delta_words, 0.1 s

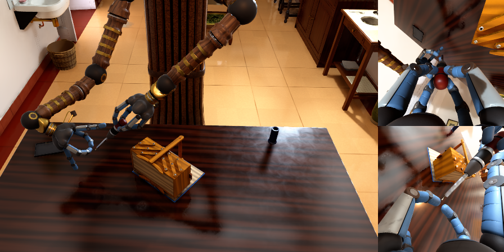R -428 1054 1032, 83 55 -4, 5 -16 -99, 10, tips 0 -15 163, 141 0 162, 0 15 163, -146 0 157. L -285 933 1062, -73 66 -17, 67 74 2, 28, tips 0 23 177, 22 0 177, 0 -24 178, -24 0 178. Base. Camera 1982, 1 66 75, 100 -2 0

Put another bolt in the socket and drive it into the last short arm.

R left 26 down 3 away 13 tipaway 9 cw 5 tipleft 3 open 1t500500500i503500497m500500500r500500500 L right 19 up 7 away 1 tipnear 1 cw 1 tipright 2 close 15t504472482i461500473m500543467r535499476 B500500500
